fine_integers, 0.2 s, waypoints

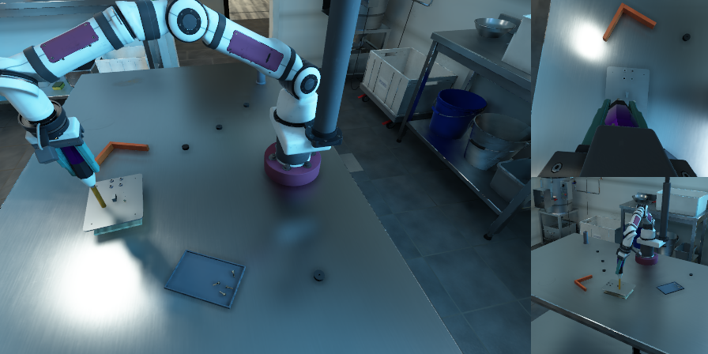R 516 88 159, 3 -26 -97, -100 -9 0, 33. Camera 218 646 588, -15 -72 -68, -98 20 0
51635,8771,15945,21822,-19888,2929,3302

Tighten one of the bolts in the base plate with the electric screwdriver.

51609,8664,15609,21812,-19930,2813,2328
